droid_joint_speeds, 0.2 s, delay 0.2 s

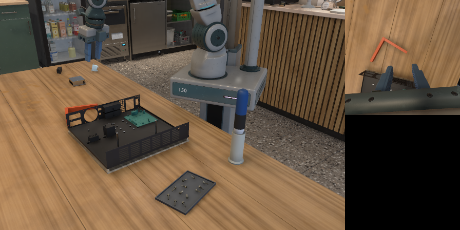R joints 40 16 -13 116 -8 40 54, 317 -382 988, -3 -21 -98, -98 18 -1, 39. Torso joints 505. Base. Camera 1267 363 1304, -83 -36 -43, -40 92 0

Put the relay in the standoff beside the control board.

[0.60, 0.05, 0.04, -0.07, 0.19, -0.11, -0.94, 0.64, 0.000, 0.000, 0.000, 0.00]
